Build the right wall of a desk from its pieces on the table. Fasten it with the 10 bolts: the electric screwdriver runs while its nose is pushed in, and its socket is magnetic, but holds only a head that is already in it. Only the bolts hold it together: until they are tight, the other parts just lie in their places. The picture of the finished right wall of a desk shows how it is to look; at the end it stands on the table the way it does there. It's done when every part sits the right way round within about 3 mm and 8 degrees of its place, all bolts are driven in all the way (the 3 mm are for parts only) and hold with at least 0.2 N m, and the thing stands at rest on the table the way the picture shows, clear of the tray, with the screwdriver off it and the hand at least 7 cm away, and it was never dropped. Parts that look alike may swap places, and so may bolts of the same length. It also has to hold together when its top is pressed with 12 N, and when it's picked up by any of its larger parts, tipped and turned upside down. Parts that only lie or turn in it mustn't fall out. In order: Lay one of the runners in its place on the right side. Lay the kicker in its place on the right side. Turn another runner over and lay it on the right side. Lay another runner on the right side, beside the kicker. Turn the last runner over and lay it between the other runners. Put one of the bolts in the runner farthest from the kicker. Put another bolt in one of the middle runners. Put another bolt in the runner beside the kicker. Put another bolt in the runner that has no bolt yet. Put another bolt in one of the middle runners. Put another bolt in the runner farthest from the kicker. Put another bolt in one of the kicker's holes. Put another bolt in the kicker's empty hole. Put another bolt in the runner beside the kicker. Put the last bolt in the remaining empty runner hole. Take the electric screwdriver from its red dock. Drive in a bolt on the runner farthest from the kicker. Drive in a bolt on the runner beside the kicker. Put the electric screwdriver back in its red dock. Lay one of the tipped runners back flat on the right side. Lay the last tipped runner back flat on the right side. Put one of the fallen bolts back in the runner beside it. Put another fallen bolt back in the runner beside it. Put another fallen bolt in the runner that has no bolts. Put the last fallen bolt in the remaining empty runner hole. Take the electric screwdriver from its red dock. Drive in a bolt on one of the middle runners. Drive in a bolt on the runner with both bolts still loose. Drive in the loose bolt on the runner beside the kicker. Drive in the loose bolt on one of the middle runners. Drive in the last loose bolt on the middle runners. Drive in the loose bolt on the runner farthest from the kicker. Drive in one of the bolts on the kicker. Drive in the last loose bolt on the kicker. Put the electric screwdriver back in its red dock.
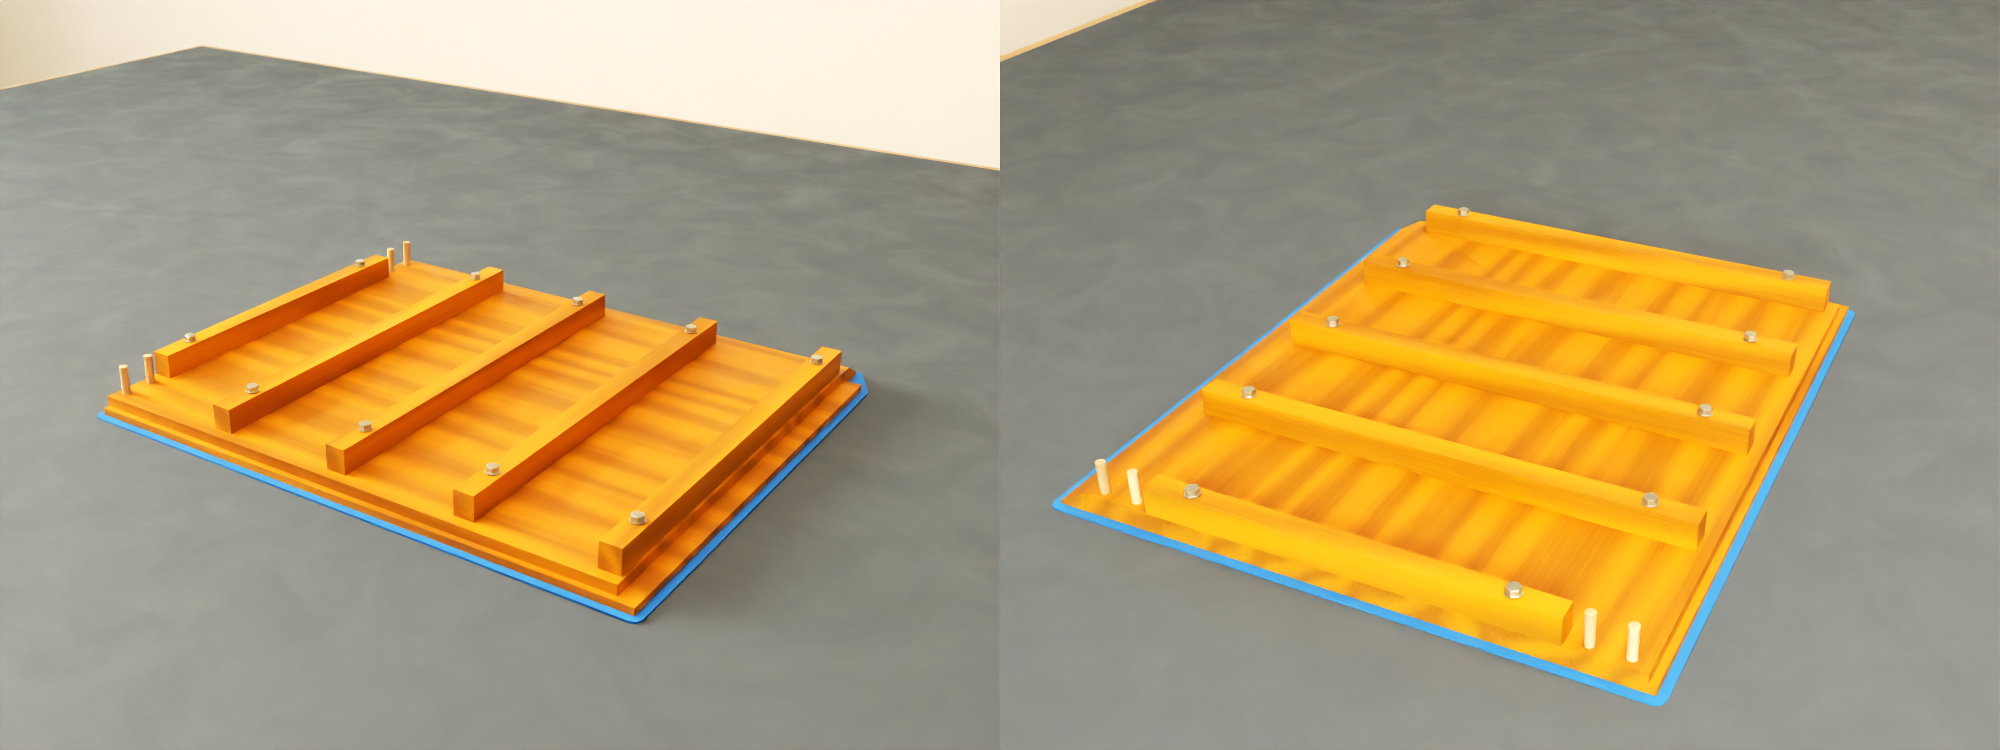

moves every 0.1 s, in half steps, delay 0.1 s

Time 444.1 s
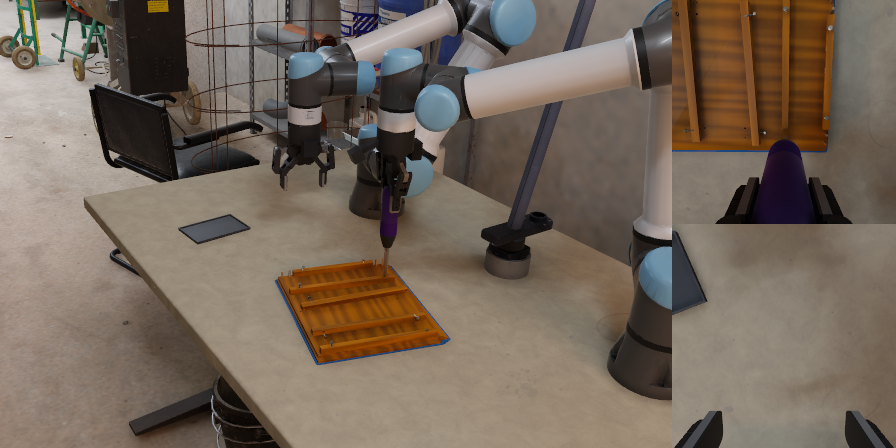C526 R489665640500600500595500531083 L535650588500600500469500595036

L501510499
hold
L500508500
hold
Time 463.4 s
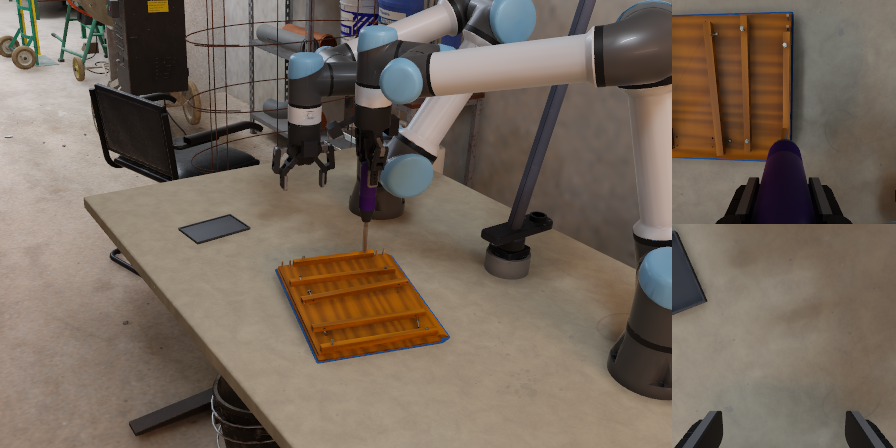C526 R489665640500600500595500531083 L524643603500600500469500595036

hold
hold
hold
hold
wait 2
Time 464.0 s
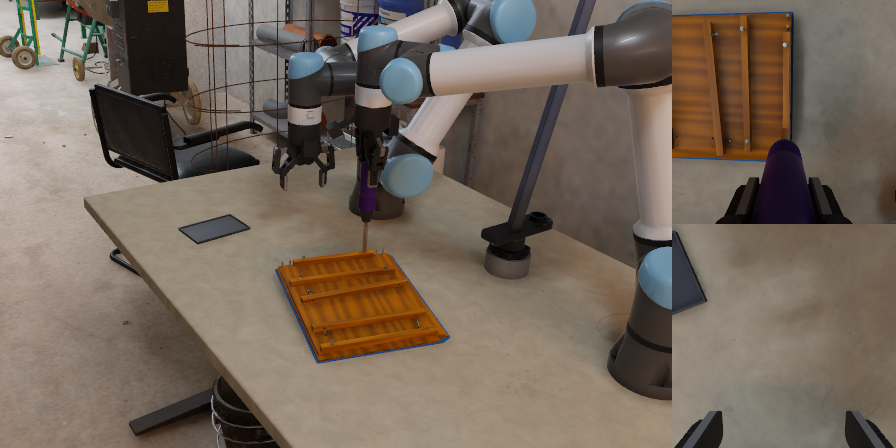C526 R489665640500600500595500531083 L524643603500600500469500595036

hold
hold
hold
hold
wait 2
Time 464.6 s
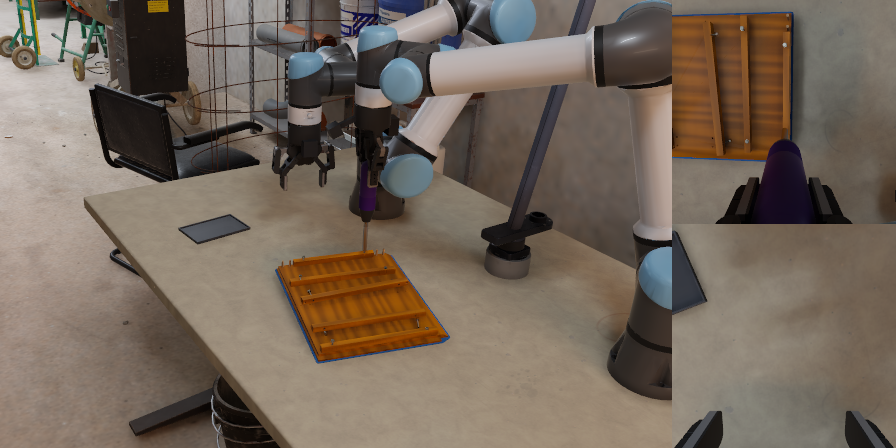C526 R489665640500600500595500531083 L524643603500600500469500595036

hold
hold
hold
hold
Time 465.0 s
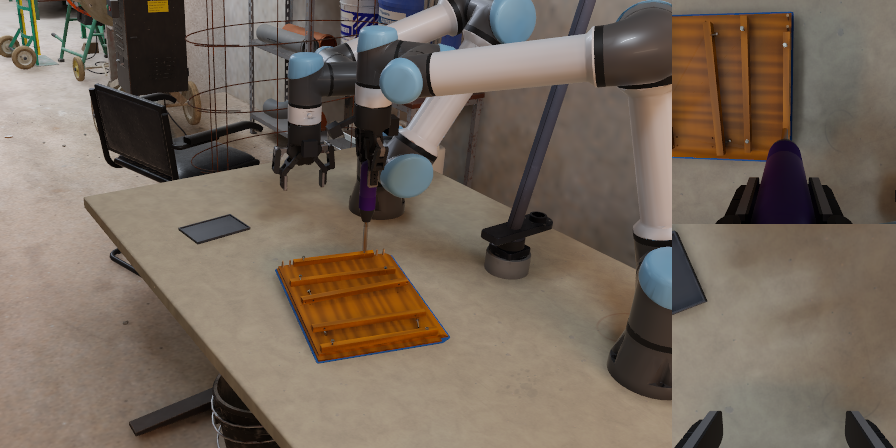C526 R489665640500600500595500531083 L524643603500600500469500595036

hold
hold
hold
hold
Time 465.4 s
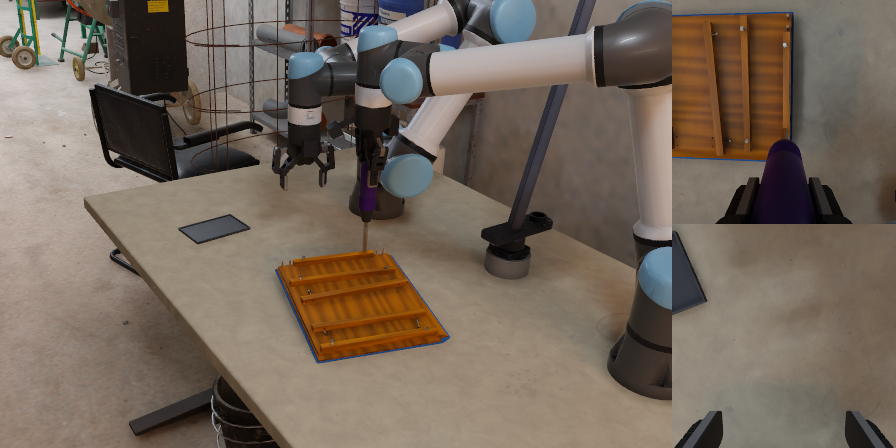C526 R489665640500600500595500531083 L524643603500600500469500595036

hold
hold
hold
hold
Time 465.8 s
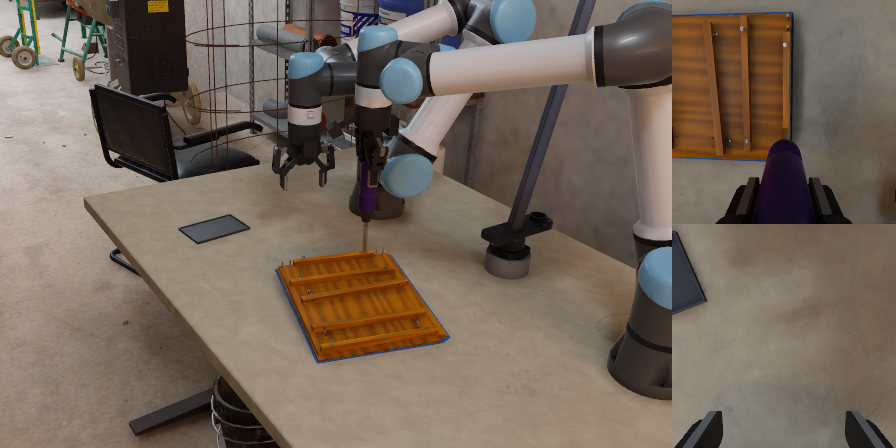C526 R489665640500600500595500531083 L524643603500600500469500595036

hold
L500496500
L500498500
L500500500
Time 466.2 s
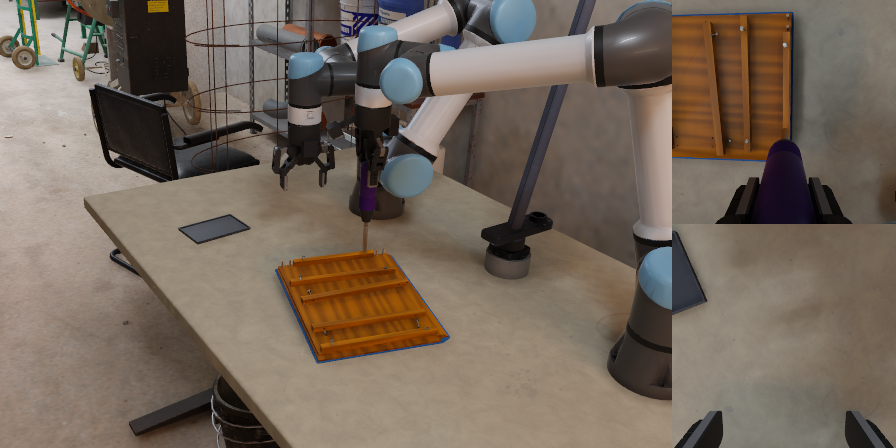C526 R489665640500600500595500531083 L524643603500600500469500595036

L500504500
L500506500
L500508500
L500508500
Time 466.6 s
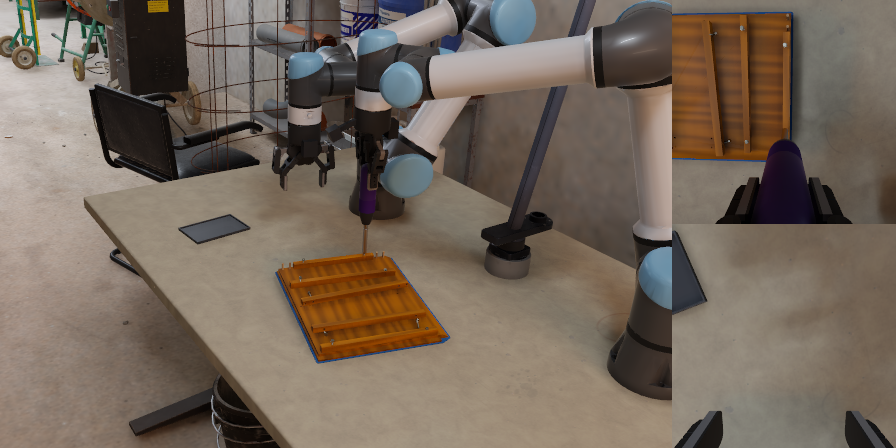C526 R489665640500600500595500531083 L524645603500600501469499595036

L500508500
L500506500
L499506499
L499504499
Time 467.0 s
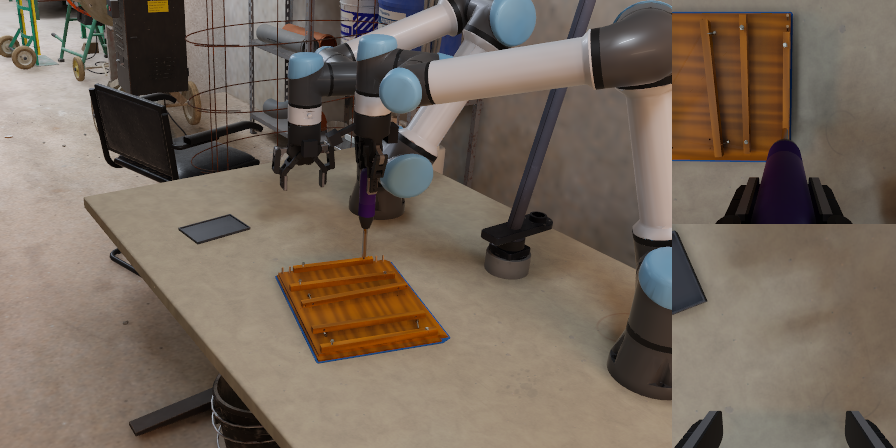C526 R489665640500600500595500531083 L524647603500600501469499595036

L500504500
L500502500
L500502500
hold
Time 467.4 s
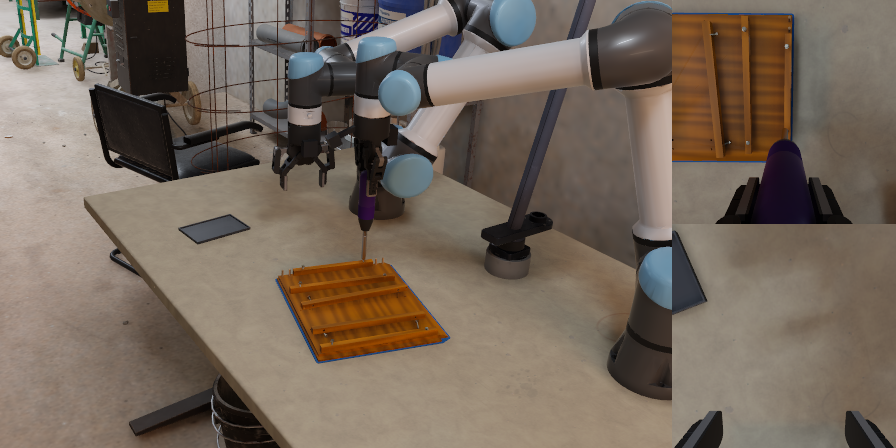C526 R489665640500600500595500531083 L524648603500600500469500595036

L501500501
hold
hold
hold
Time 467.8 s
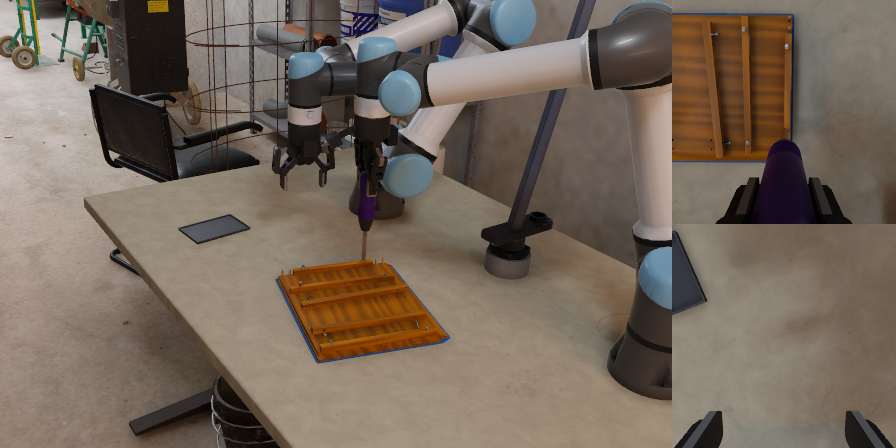C526 R489665640500600500595500531083 L524648603500600500469500595036

hold
hold
hold
hold
